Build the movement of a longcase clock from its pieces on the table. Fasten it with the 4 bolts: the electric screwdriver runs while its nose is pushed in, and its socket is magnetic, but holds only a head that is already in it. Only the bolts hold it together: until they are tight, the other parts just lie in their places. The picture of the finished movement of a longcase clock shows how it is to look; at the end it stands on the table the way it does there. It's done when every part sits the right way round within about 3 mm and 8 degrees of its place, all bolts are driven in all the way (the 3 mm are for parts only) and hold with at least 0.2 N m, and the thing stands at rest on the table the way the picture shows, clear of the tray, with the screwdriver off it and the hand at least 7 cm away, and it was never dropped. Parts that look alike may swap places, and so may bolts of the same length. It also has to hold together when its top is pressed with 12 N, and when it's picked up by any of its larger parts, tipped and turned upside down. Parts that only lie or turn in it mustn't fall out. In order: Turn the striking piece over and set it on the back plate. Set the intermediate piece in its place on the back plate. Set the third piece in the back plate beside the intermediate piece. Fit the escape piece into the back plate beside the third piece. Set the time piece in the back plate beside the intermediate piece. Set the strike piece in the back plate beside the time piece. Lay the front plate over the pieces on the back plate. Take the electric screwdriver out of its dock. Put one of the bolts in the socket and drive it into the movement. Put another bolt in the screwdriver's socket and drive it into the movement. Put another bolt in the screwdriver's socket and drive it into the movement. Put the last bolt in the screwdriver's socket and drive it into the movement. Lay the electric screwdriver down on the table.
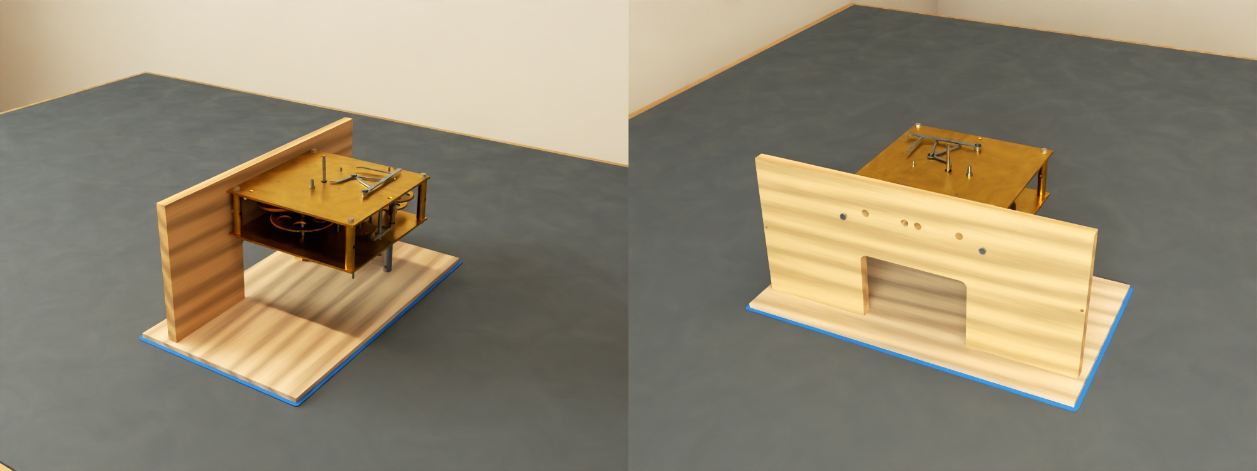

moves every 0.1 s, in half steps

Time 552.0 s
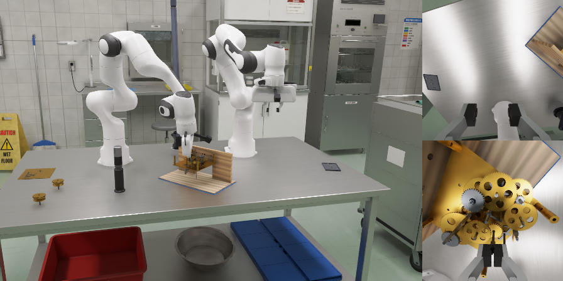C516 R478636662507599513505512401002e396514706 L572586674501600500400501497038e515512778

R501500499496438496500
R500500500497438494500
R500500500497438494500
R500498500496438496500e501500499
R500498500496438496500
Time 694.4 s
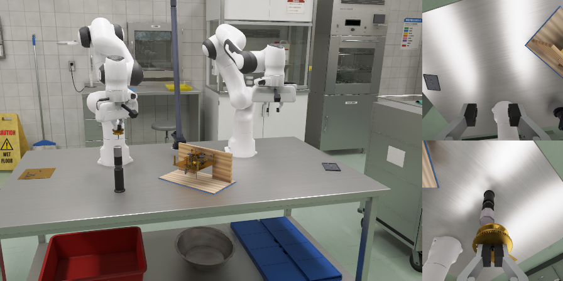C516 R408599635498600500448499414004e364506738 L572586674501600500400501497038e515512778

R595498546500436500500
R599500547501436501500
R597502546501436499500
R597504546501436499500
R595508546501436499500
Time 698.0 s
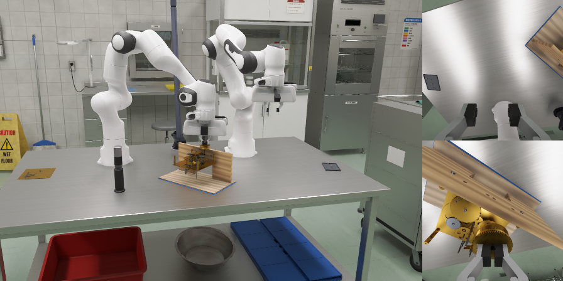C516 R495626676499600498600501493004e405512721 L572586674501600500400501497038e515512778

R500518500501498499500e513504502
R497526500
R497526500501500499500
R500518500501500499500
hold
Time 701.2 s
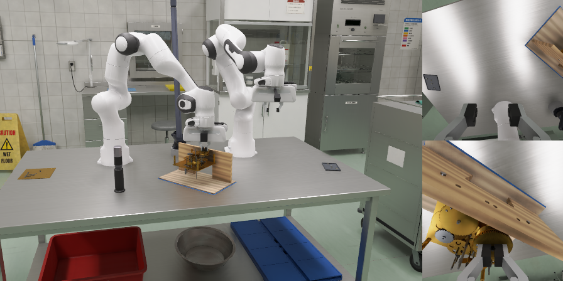C516 R495633675500600500600500494004e409515720 L572586674501600500400501497038e515512778

hold
R500502500
hold
hold
hold
hold
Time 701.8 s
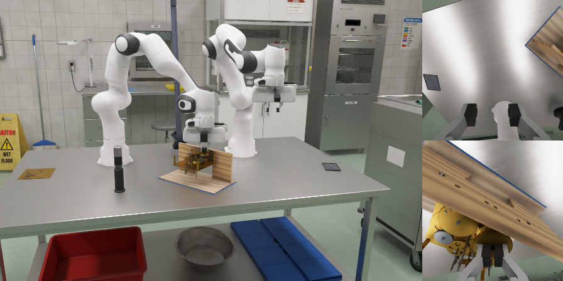C516 R495634675500600500600500494004e410515720 L572586674501600500400501497038e515512778

Re488500476
hold
R499500499
R500502500
R499504499
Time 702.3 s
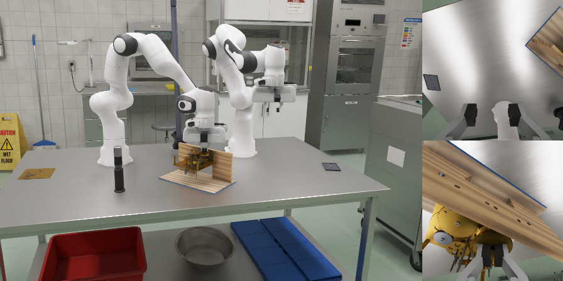C516 R495634675500600500600500494004e408515717 L572586674501600500400501497038e515512778

hold
R500502500
hold
R500502500
hold
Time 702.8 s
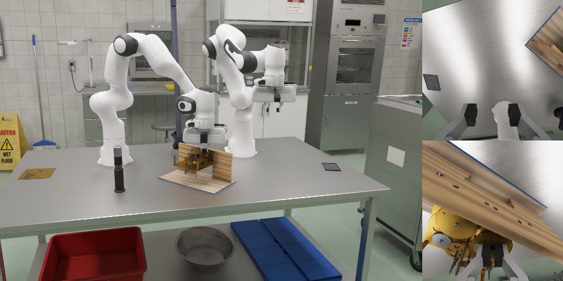C516 R495635675500600500600500494004e409515716 L572586674501600500400501497038e515512778

R500502500
R500502500
R500502500
R500502500
hold
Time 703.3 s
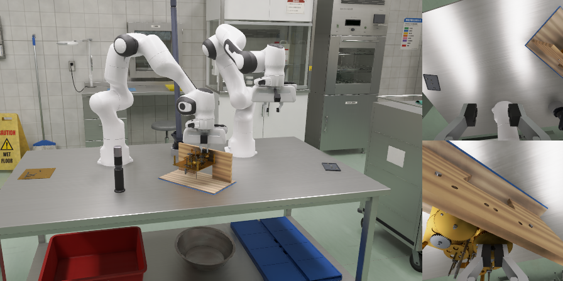C516 R495636675500600500600500494004e409515716 L572586674501600500400501497038e515512778

hold
R500500500
hold
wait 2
Re491502481
hold
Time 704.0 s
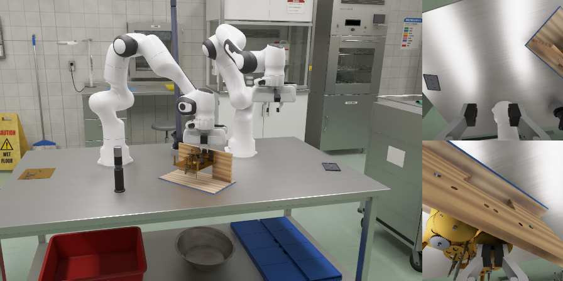C516 R495636675500600499600500494004e409515715 L572586674501600500400501497038e515512778

hold
hold
hold
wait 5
R501500501499500501500
R501502501494500503500
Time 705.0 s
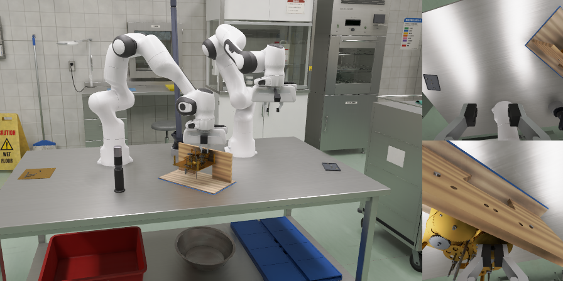C516 R495636676499600499600501494004e408516714 L572586674501600500400501497038e515512778

R503504503494500503500
R501502501496500501500
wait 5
R500500500
hold
R499500501
hold
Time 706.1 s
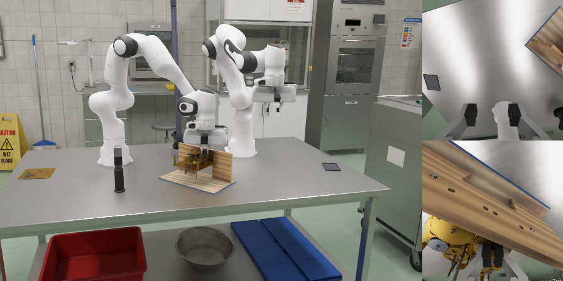C516 R495637676498600496600501494004e409516714 L572586674501600500400501497038e515512778

R500500500
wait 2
R500500500
hold
R499500499
R500500497
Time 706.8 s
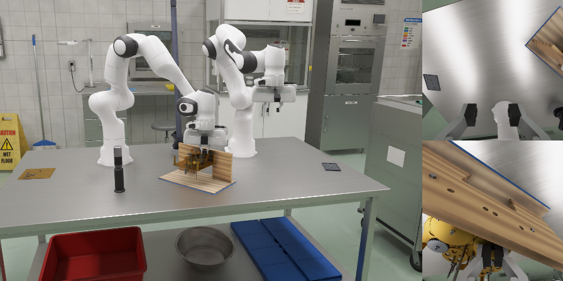C516 R495637676499600496600501494004e409516714 L572586674501600500400501497038e515512778

R501500499
hold
R501500501
hold
hold
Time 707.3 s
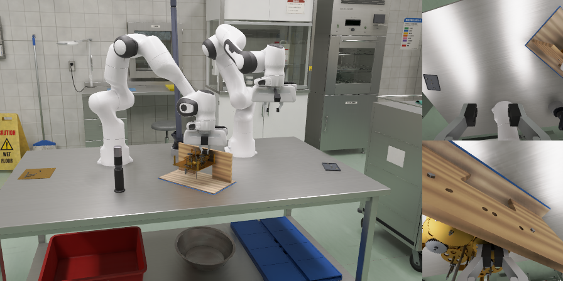C516 R495638676498600496600501494004e409516713 L572586674501600500400501497038e515512778

hold
hold
R501500501
hold
hold
R499502501
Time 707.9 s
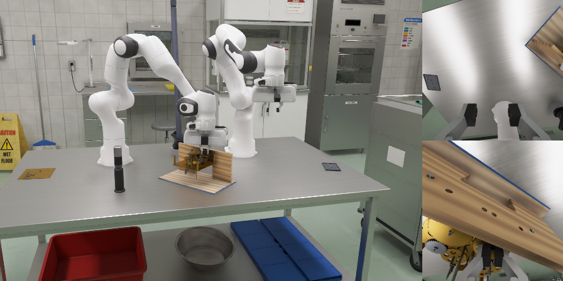C516 R496638676498600496600501494004e409516714 L572586674501600500400501497038e515512778

hold
R499500501
hold
R500500500
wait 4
Re487504468
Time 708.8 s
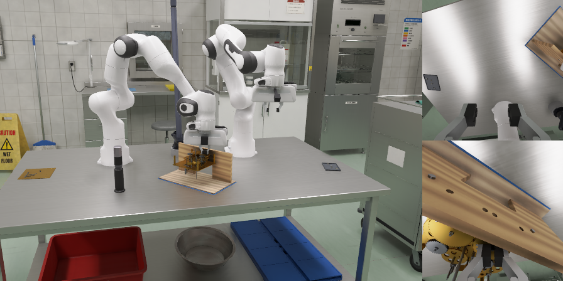C516 R495638676498600496600501494004e409516714 L572586674501600500400501497038e515512778

hold
hold
R500500500
hold
hold
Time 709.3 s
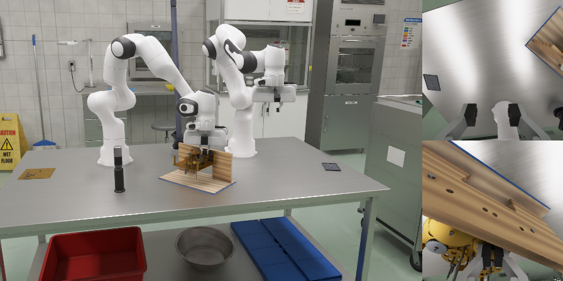C516 R495638676499600496600501494004e407516710 L572586674501600500400501497038e515512778

hold
hold
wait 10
R501500499
R500500497
hold
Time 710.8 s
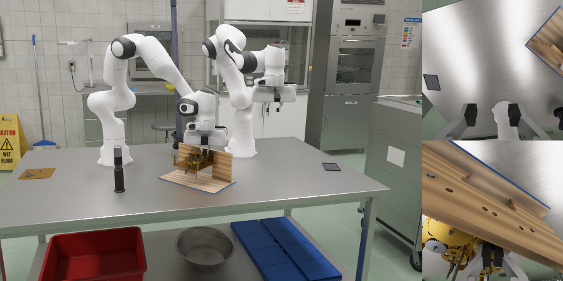C516 R495638676498600496600501494004e407517710 L572586674501600500400501497038e515512778

R497500497
hold
hold
hold
hold
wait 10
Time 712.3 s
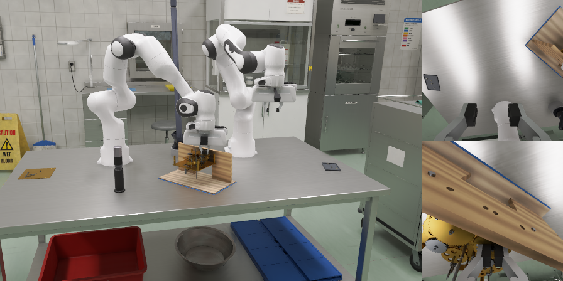C516 R495638675499600497600501494004e407517710 L572586674501600500400501497038e515512778

R500500500503500500500
R501498501509500497500
R501498501509500495500
hold
hold
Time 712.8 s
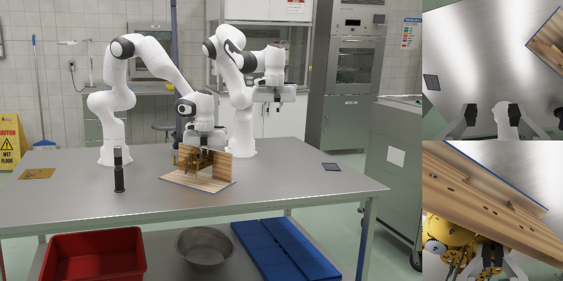C516 R495638675501600501600499494004e407517709 L572586674501600500400501497038e515512778

hold
hold
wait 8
R501498501501500501500
R501496501
hold
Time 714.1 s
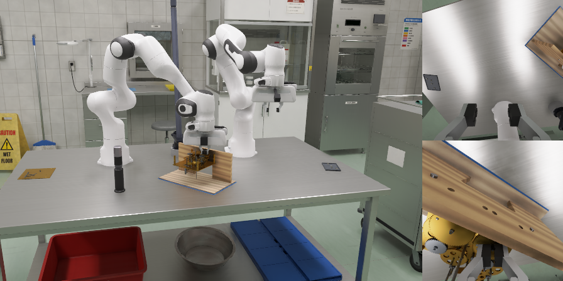C516 R495637676500600501600500494004e407517709 L572586674501600500400501497038e515512778

R500496500
hold
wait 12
R500500500
R499502499
hold
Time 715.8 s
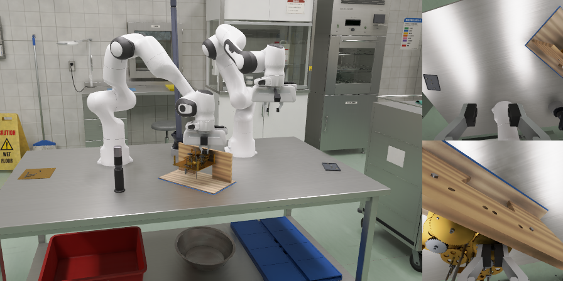C516 R495637676500600502600500494004e407517709 L572586674501600500400501497038e515512778

hold
hold
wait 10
R500500500500500500514
R500500500500500500503
hold
